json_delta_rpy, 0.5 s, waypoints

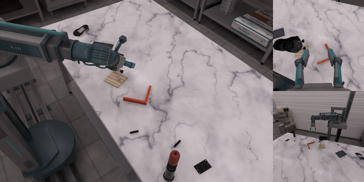R 539 -333 261, 66 26 -70, 38 -93 2, 57. Base. Camera 142 -1009 972, 36 54 -76, 83 -56 0

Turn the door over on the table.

{"arm": {"position": {"x": 0.1, "y": 0.1, "z": -0.1}, "rotation": {"roll": 0.0, "pitch": -0.1, "yaw": 0.0}}, "base": {"forward": 0.2, "left": -153.4, "turn_left": 0.1}}
